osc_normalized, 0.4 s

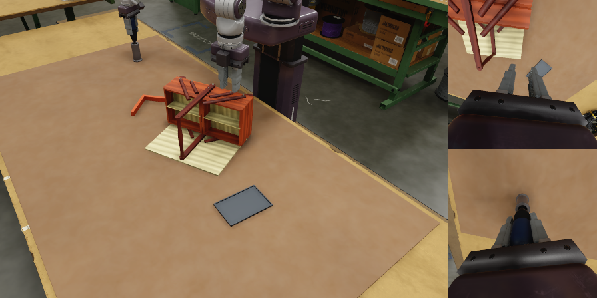R 266 -581 152, 0 0 -100, 89 45 0, 34. L 359 309 293, 0 1 -100, -38 93 1, 30. Base. Camera 902 1016 802, -45 -62 -64, -80 60 0

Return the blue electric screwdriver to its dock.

[-0.003, -0.004, -0.118, 0.000, 0.000, 0.000, 1.00, 0.000, 0.000, 0.000, 0.000, 0.000, 0.000, 0.36, 0.000, 0.000, 0.000]
